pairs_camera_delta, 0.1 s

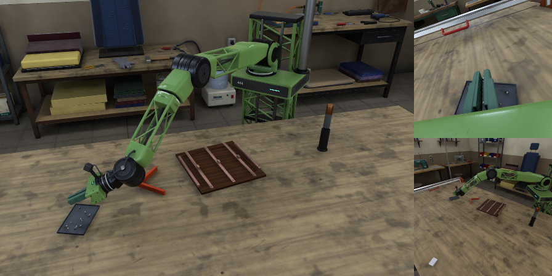R -487 222 1212, -90 43 5, -19 -49 85, 6. Base. Camera 874, -1 -87 -50

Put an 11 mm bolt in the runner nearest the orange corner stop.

rotation rx=+0.1 ry=+0.0 rz=+0.0 grip=-6 | base forward=-3 left=+3 turn_left=-0.2
